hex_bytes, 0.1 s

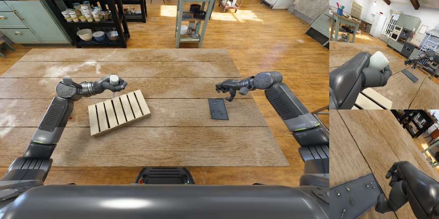R 334 504 409, -3 100 -2, -54 0 84, 29, tips 16 16 108, 16 75 107, 7 44 74, -10 40 66, -21 39 60. L -171 380 346, 89 40 -22, -33 25 -91, 0, tips 35 -63 103, 20 -36 71, 5 -34 71, -9 -30 66, -21 -28 66. Base. Head 0 53. Camera 1322, 0 85 53, 100 0 0

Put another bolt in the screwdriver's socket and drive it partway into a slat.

7F780B81281382172BD9D8048278038007D1801800800800800800800800800800800800800800800800FFF800800800800800800800800800800800800800800800800800800800800
